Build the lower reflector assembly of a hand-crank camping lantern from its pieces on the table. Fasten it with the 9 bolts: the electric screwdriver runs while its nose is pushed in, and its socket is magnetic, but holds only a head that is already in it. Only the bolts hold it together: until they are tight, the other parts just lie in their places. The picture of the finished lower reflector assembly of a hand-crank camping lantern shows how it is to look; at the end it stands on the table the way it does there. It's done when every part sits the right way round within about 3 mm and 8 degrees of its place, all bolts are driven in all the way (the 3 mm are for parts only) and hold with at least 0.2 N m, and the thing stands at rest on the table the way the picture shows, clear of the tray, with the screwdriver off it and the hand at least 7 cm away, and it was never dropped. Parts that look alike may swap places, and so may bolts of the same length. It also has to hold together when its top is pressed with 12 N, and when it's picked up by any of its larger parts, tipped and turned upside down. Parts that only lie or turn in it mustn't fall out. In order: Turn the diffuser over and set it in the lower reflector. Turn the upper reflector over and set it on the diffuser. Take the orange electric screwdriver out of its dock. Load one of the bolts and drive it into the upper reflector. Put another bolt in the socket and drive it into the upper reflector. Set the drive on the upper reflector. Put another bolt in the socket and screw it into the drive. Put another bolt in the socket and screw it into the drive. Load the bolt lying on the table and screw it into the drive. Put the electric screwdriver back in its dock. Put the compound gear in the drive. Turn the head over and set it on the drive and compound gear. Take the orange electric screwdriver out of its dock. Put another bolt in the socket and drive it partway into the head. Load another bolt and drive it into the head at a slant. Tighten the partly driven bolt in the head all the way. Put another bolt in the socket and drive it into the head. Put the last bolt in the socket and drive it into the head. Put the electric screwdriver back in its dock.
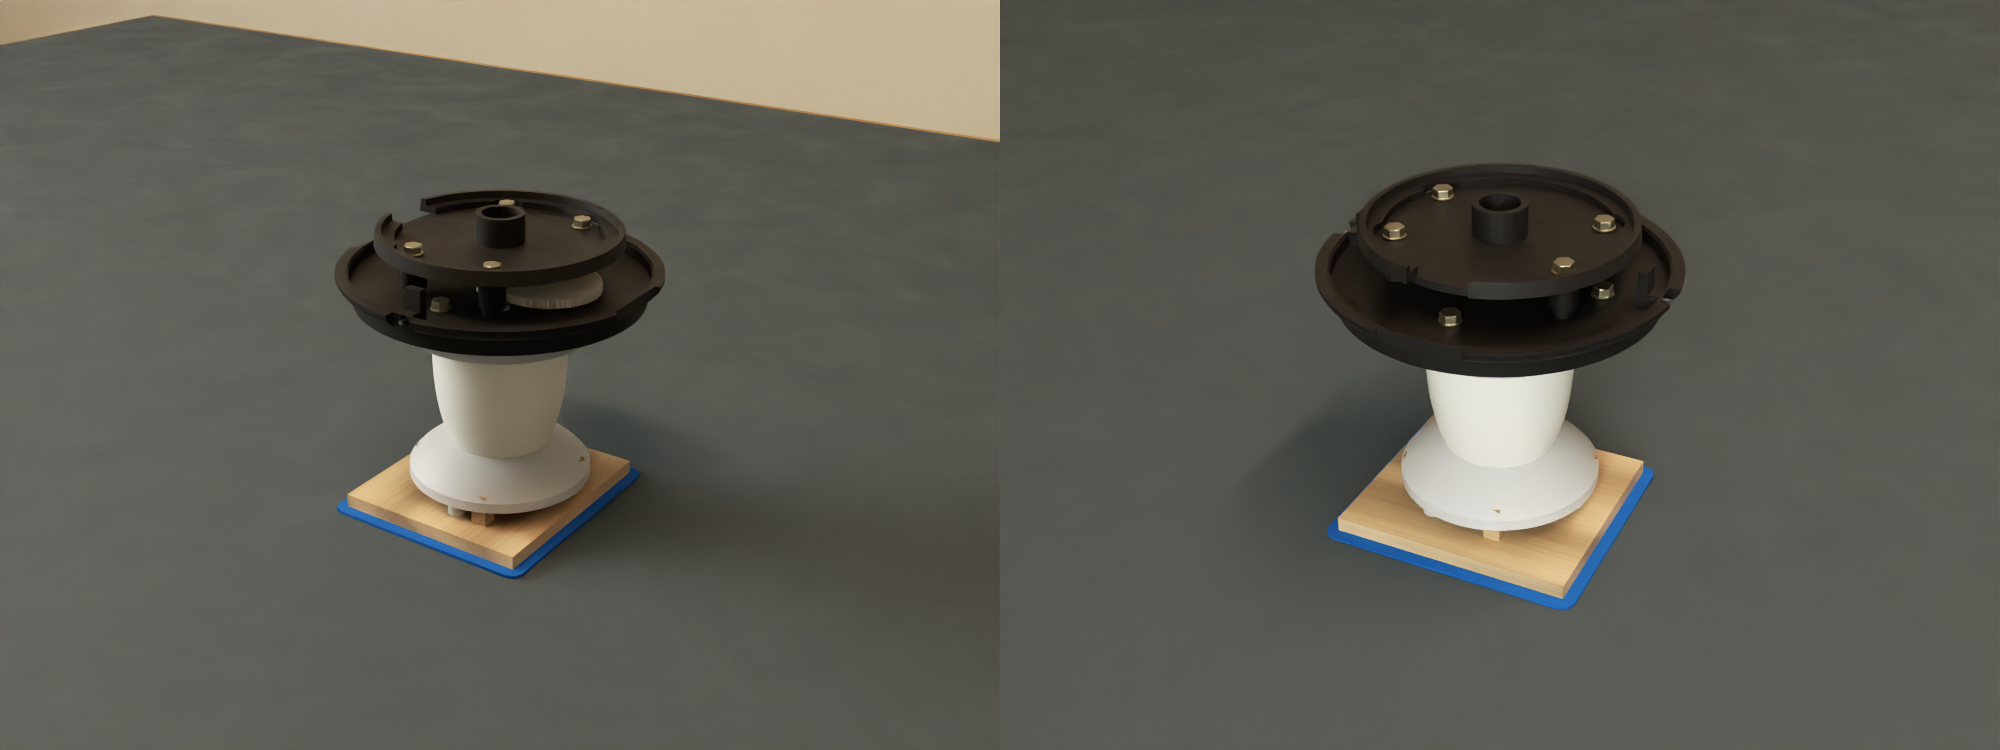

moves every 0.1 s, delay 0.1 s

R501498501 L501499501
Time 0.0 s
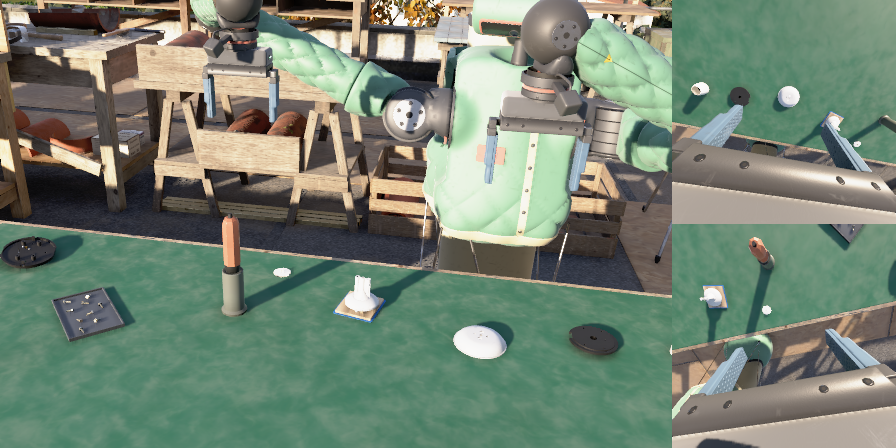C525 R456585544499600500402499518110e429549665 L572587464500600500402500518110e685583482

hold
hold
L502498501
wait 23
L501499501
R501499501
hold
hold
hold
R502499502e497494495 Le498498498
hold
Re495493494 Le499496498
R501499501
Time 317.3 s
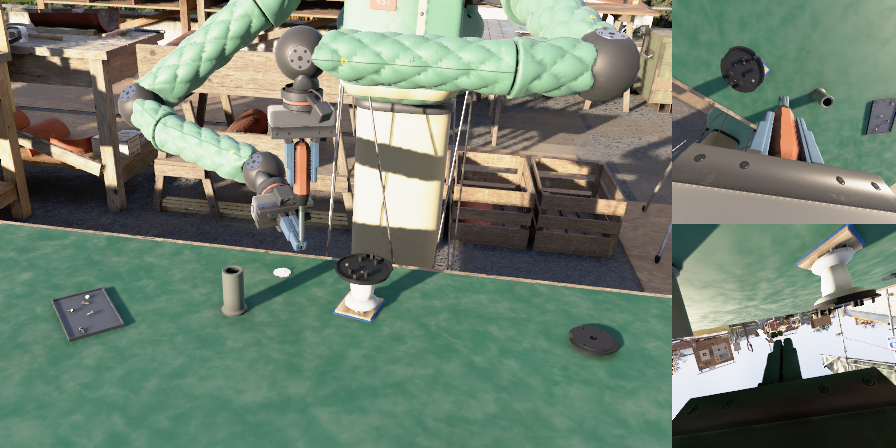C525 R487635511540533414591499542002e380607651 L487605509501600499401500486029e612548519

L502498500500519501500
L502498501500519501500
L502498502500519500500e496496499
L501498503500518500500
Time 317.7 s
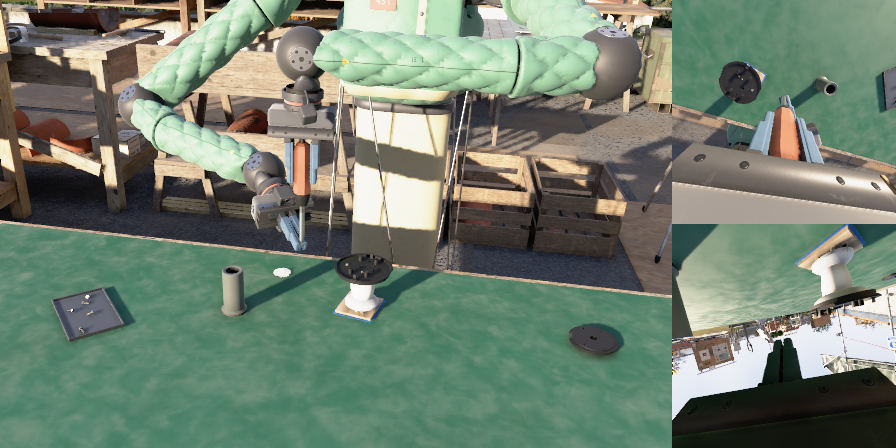C525 R488635511540533414591499542002e380607651 L487605509500600499401500516029e613547519

L500498502500519500500
L500498501500519500500
L500498500500519500500
L501498501500519500500
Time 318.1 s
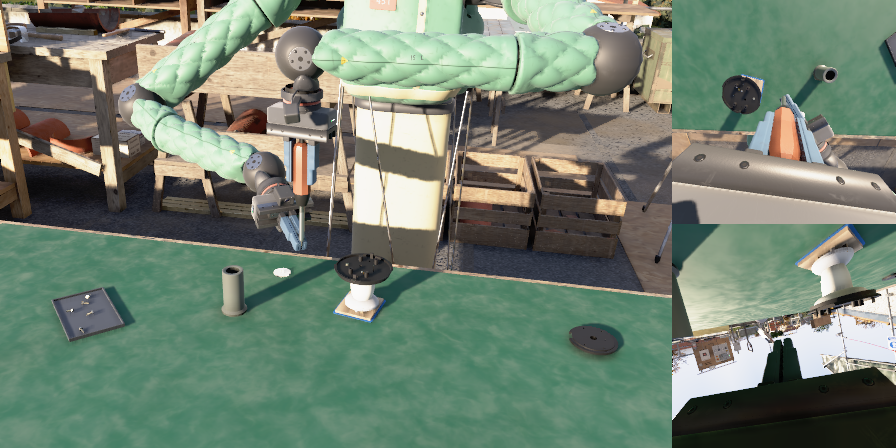C525 R487635511540533414591499542002e380607651 L486605509500600499410500543029e613546519

L502498501500518500500
L502497501500519500500e497497499
L502498502500519500500
L501498502500519500500
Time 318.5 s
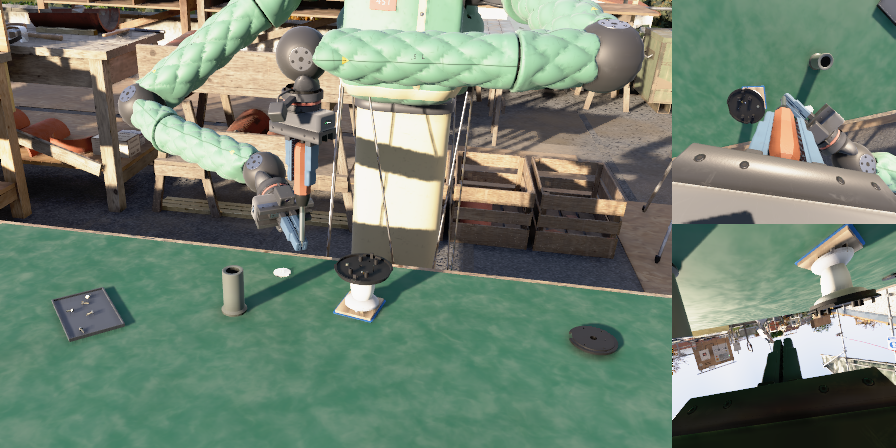C525 R488635511540533414591499542002e380607650 L486605509499600499426500567029e613544519

L501498502500517500500
hold
hold
L502498501501500499500
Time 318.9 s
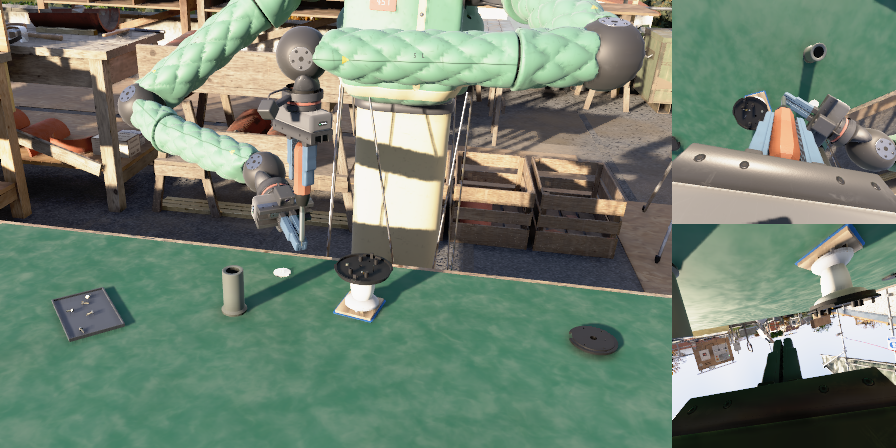C525 R488635511540533414591499542002e380607650 L486605510499600499437500577029e613544519

hold
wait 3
L501497501
hold
hold
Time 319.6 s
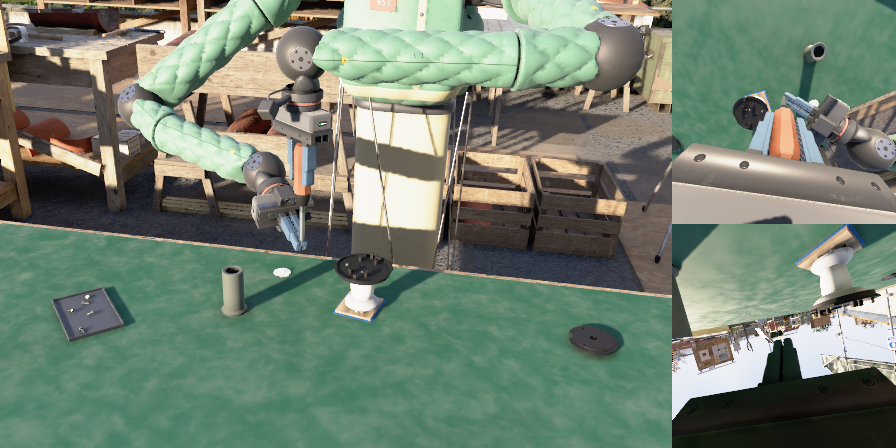C525 R488634511540533414591499542002e380607650 L486605510499600499437500577029e613544519

L502498501
hold
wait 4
L501497501
hold
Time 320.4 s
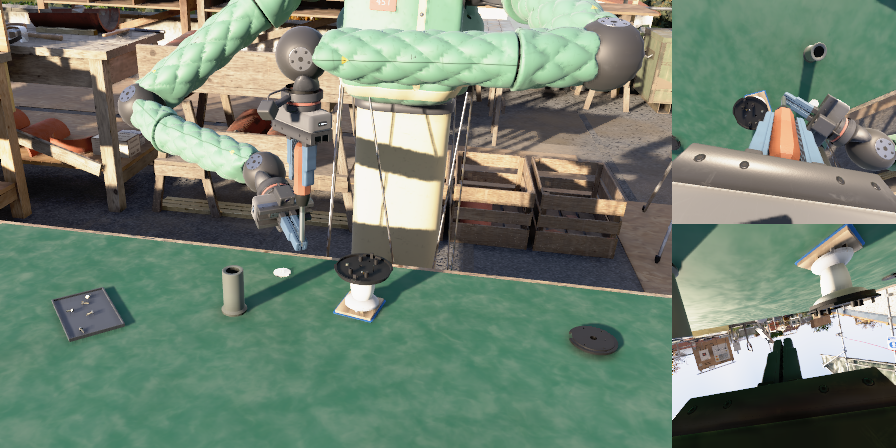C525 R488634511540533414591499542002e380607650 L486605510499600499437500577029e613544519

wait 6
R501499501500500500514
R501499501500500500510
hold
hold
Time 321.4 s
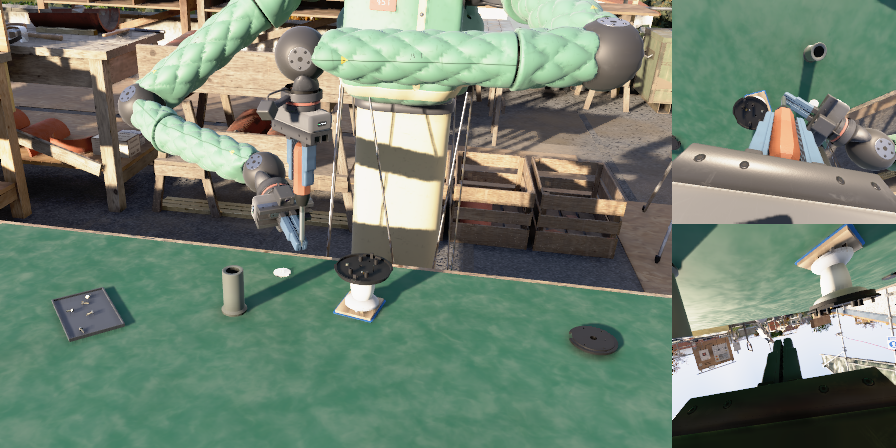C525 R488635511540533414591499542011e380607651 L486605510499600500437500577029e613544519

hold
hold
hold
hold
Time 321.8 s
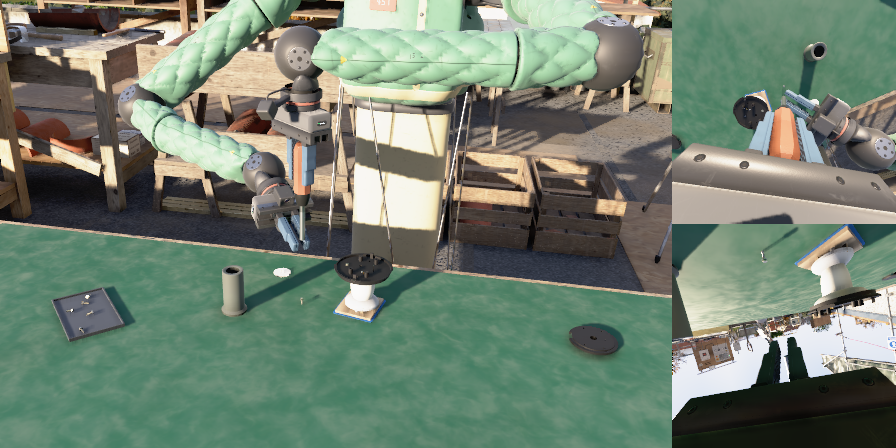C525 R488635511540533414591499542012e380607651 L486605510500600500437500577029e613544519

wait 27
L501497501
R500499503 L501495501
R498500506 L502492502
R493502509502500500500 L506490503
R488503511504500500503 L512490503
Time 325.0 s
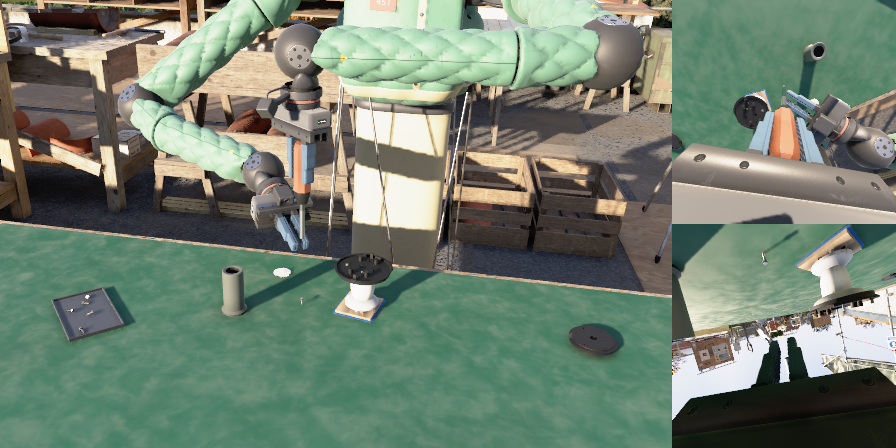C525 R487635512540533415591499542012e379606652 L486603510500600500437500577029e613543519

R481505509508501500500 L523493505500500501500e519497502
R474507505513501500500 L533498508
R469507501516500500495 L542504511
R466508499518500500500 L547510512
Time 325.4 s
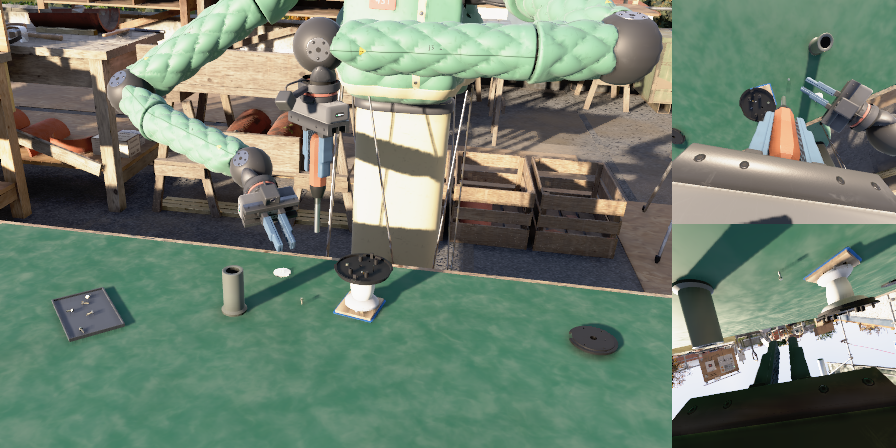C525 R477638515540545420591492541015e369590650 L497602512499600499437500577029e627542520

R465507499519501500500e480452479 L545511511
R463507499519502500500 L541512509e534505510
R463507499519502500500 L530512507
R462506498519503501500 L519511504
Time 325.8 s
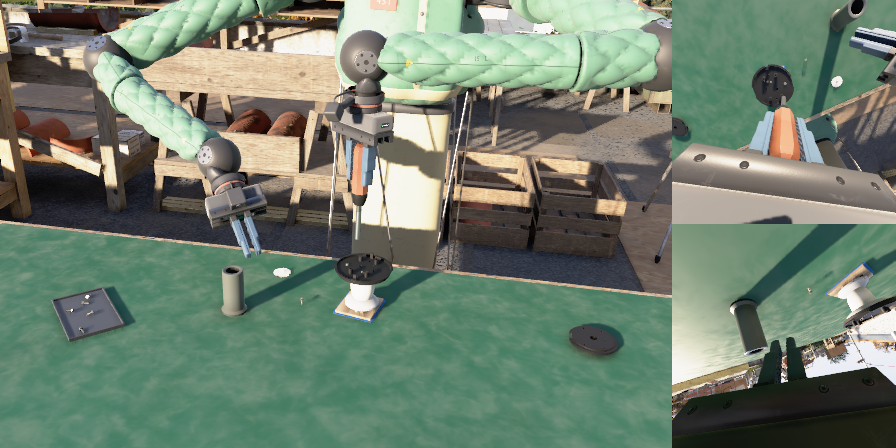C525 R461642514538565434592481535009e361571645 L515608516499600499437500577029e643545525

R464507499519503502500 L509509502
R463507500519503502500 L503506501
R464506501519503502500 L501502500
R464505501519504503500
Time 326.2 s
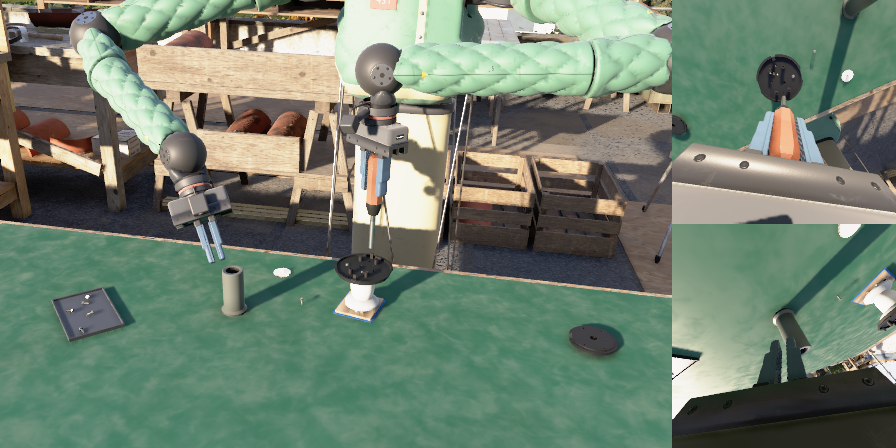C525 R444646513535581453594474524009e359561641 L518612516499600500437500577029e645547526

R465505501518504503500
R465505500518504503500
R463505499518505504500 L501498501500499500500
R462506499518505505500 L501498501
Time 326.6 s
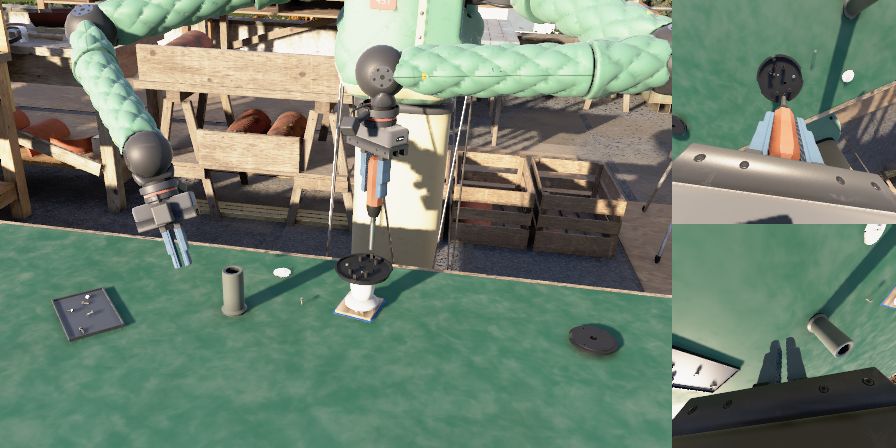C525 R428649513530592476595472511009e360558636 L518612516499600500437500577029e645547526

R462505500518505506500
R463504501518505506500
R464503501517505506500
R463503501517505507500
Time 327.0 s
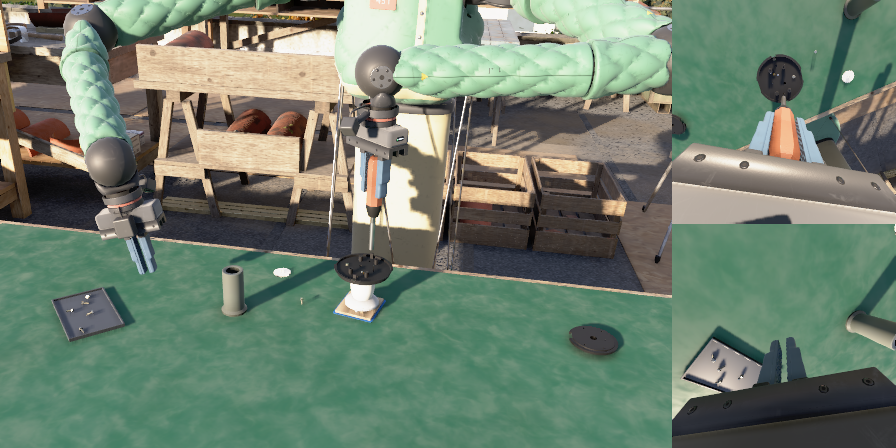C525 R411652513522598499597478496009e362558629 L518613516499600500436500577029e645547526

R463504500517505508500e514502468
R464503500516505509500
R467505499514505508500
R471507500512504507500
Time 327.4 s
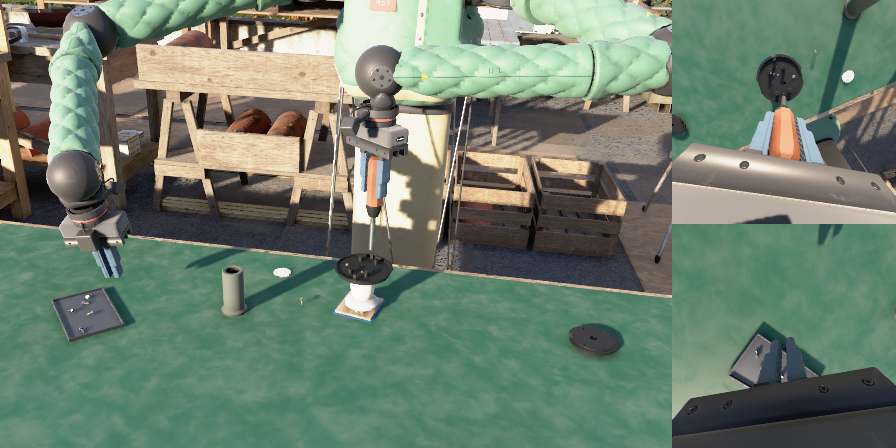C525 R394655513513597522598490485009e366558619 L518612516499600500436500577029e645547525

R480511501509502505500
R488512501505501504500
R494510501502501502500
R499507501
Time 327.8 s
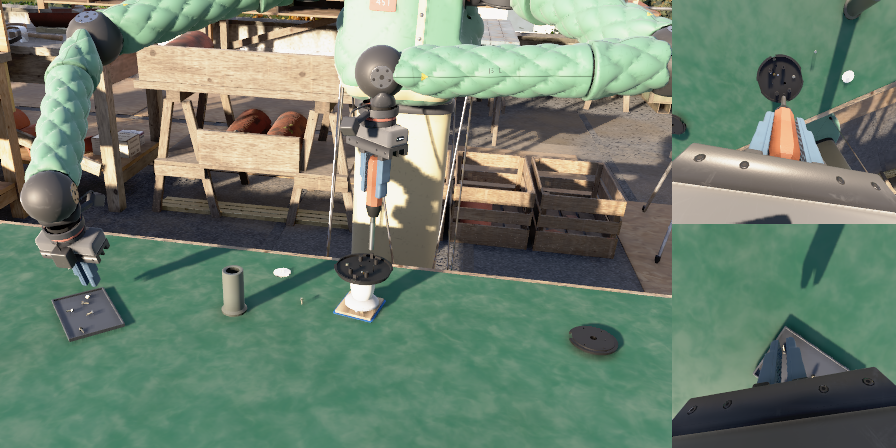C525 R386660513508594533598498481009e370560614 L518612516499600500436500577029e645547525

R501503501500500501500
R501500501
hold
hold
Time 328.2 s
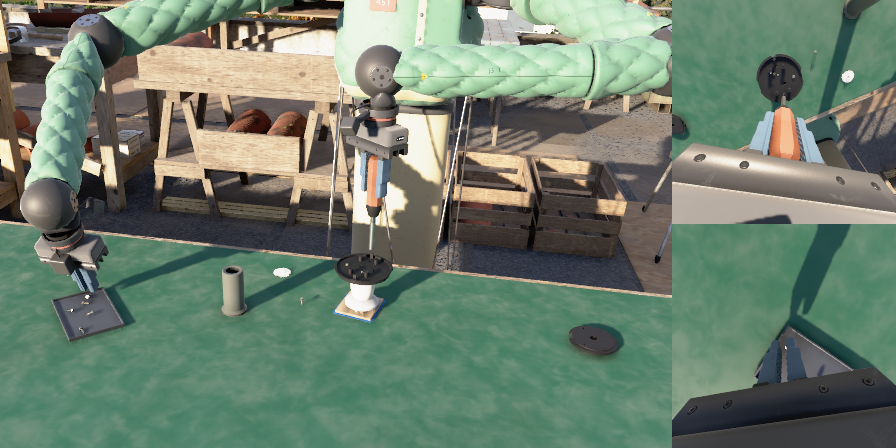C525 R386662513508594534598499481009e370561613 L518612516499600500436500577029e646547526

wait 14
L501498501
L500501500
L499504499
L500504499
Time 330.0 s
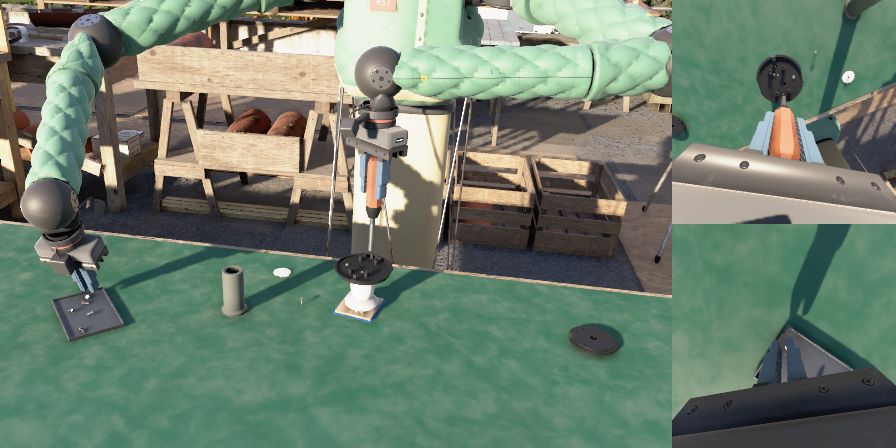C525 R386662513508594534598499480009e370561613 L518614516499600500436500577029e645548525

L501503500
L501502501
hold
L501499501
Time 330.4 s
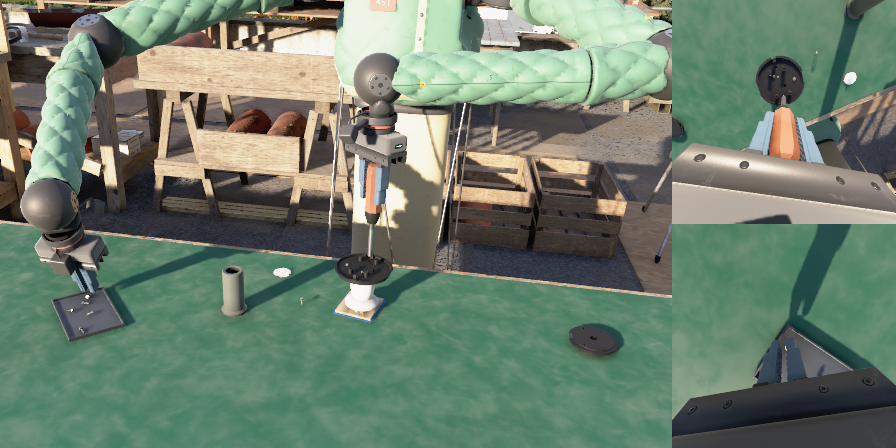C525 R386662513508594534598499481009e370561613 L518616515499600500436500577029e645549526

L501499501
hold
L501499501
L501500501
